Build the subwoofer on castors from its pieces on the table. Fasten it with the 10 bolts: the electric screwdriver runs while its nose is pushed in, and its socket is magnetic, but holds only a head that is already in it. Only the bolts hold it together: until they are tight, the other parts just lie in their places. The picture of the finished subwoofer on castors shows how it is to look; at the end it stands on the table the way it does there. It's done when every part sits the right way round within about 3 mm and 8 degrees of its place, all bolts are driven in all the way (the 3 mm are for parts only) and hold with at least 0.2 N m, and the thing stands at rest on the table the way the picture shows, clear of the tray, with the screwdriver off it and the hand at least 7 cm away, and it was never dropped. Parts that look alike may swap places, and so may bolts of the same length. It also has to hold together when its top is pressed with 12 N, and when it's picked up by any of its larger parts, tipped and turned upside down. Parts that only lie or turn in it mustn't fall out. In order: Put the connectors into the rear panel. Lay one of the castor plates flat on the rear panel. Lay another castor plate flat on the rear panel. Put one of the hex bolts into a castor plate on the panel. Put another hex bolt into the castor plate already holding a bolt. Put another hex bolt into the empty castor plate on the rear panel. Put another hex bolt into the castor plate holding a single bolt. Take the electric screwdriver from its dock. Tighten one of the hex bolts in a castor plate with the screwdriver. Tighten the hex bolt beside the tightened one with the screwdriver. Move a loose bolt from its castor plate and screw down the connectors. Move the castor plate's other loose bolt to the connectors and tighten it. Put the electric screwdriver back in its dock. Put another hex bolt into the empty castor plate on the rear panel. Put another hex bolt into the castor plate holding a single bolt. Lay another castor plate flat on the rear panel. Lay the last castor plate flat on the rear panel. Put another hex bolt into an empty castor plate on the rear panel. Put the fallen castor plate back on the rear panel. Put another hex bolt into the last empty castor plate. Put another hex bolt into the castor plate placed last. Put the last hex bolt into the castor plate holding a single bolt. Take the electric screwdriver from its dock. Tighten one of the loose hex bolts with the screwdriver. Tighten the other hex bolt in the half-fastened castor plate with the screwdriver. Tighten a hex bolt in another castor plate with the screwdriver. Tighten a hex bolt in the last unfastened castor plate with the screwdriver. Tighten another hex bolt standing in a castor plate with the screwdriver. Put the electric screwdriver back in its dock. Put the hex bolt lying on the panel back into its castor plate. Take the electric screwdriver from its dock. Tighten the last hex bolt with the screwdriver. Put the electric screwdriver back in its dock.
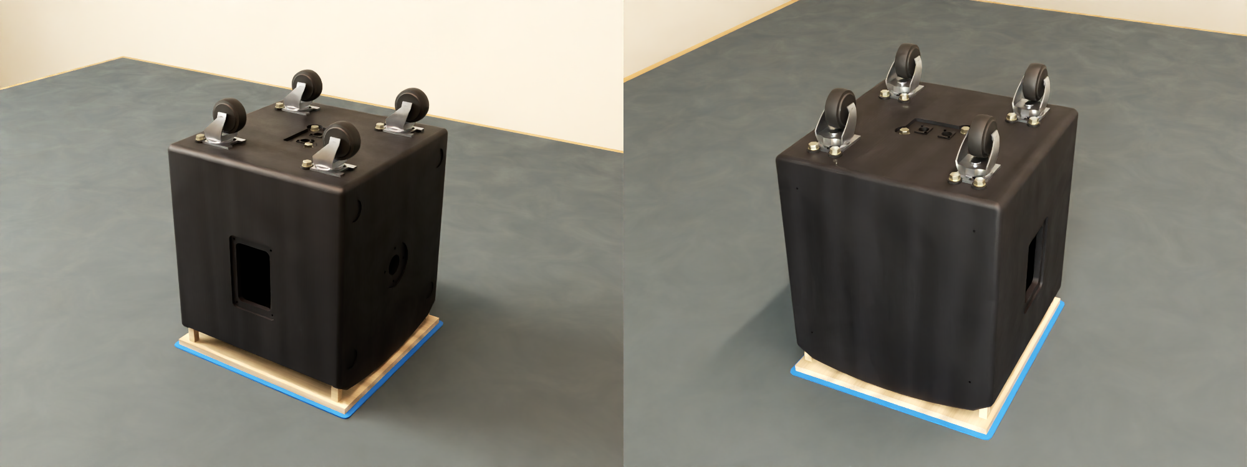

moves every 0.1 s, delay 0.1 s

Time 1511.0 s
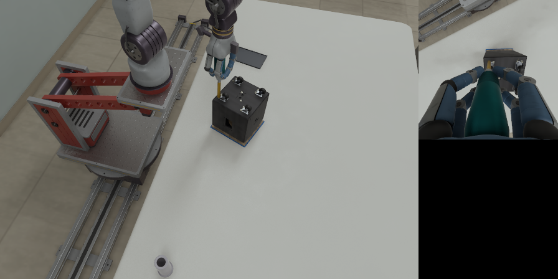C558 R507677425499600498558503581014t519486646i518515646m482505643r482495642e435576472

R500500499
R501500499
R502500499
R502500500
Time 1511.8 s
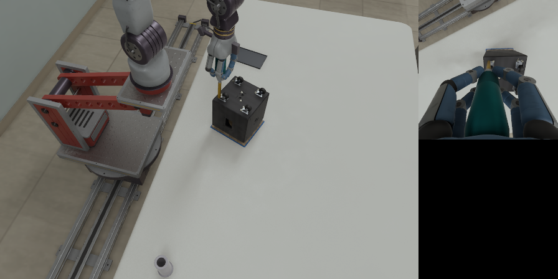C558 R508677425498600497558503581013t519486646i518515646m482505643r482495642e435576472

R498499501
hold
R499500499
hold
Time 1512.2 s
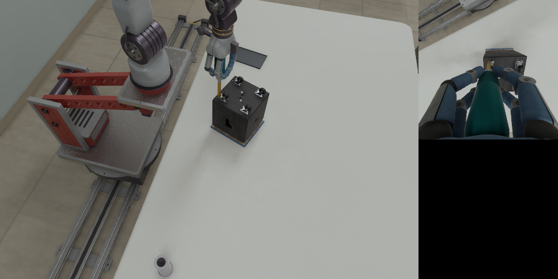C558 R507677425499600497558503581013t519486646i518515646m482505643r482495642e434576472

R501500498
R502500498
R502500499
R502500500
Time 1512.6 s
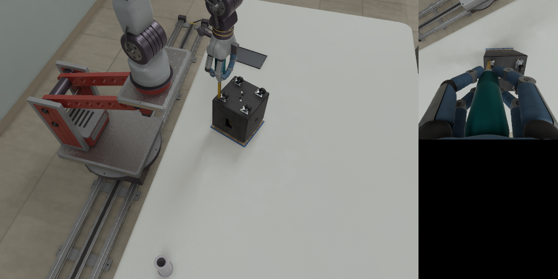C558 R508677424499600498558502581013t519486646i518515646m482505643r482495642e435576472

R502500501
R501500501
R500500501
R499500500
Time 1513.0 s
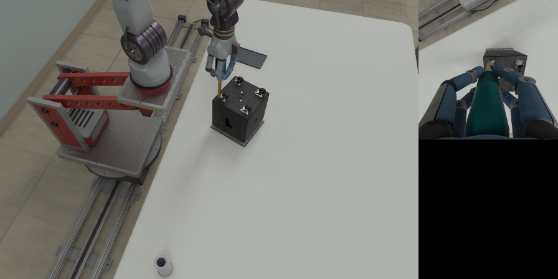C558 R508677425498600498558503581013t519486646i518515646m482505643r482495642e435576472

hold
hold
hold
hold
hold
